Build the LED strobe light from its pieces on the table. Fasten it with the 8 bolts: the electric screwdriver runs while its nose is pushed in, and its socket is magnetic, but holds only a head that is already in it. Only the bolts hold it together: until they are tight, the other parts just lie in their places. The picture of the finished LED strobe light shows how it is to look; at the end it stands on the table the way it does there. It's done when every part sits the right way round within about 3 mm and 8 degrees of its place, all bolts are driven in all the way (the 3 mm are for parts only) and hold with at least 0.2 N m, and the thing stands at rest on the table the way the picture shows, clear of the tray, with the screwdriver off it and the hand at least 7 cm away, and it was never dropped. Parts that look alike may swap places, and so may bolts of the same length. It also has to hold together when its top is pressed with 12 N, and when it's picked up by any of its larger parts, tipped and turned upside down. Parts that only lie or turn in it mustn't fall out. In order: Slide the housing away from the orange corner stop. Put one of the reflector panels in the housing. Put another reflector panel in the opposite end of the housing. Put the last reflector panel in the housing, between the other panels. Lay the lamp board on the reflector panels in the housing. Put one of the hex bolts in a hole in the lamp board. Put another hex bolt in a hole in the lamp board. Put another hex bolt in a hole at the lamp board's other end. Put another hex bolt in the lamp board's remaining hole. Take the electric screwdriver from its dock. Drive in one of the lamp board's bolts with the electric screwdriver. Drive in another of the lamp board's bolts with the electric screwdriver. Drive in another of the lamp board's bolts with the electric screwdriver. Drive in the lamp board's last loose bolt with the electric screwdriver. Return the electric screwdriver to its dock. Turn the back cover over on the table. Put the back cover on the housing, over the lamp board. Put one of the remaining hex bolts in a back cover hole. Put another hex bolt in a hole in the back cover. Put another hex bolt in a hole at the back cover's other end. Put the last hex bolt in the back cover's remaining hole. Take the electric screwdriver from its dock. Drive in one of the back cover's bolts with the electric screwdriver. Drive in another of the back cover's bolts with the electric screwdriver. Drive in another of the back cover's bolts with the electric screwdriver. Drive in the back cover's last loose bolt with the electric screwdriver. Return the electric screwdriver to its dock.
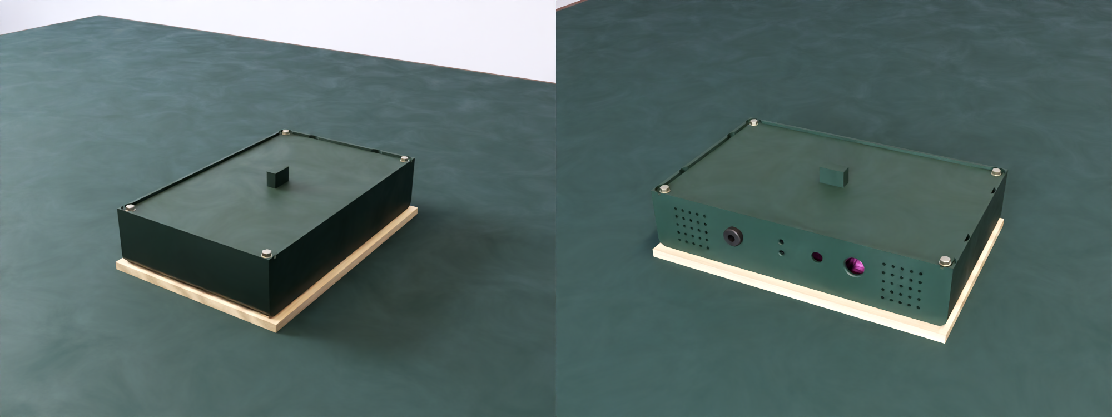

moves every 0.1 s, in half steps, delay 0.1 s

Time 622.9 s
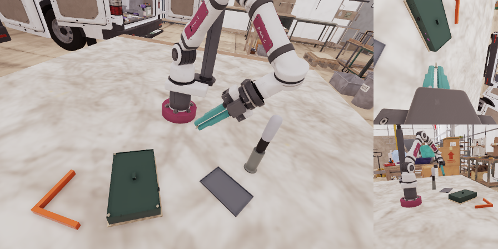C539 R516578346434574511433434534006

R540502484462554486500
R539504482464556486500
R539508480466556488500
R539512480466558488500
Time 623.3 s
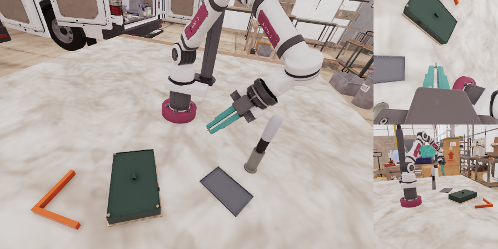C539 R524579343446583514449454573006

R539520480466558486500
R538528478468558487500
R537532480472558488500
R535540481472560486500
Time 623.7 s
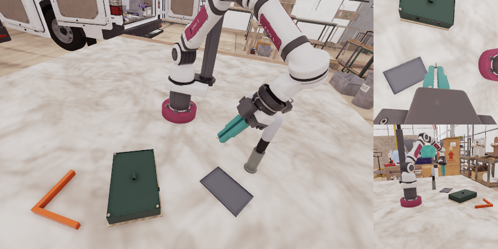C539 R533584338460591515488479597006

R535556479474560486500
R535572479476560487500
R533582481477562485500
R531588482477562485500
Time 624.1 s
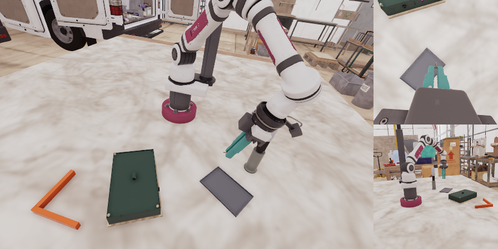C539 R539595334473595514524493597006

R531592482479562483500
R531592482481560484500
R529584482483554484500
R522566484487542487500
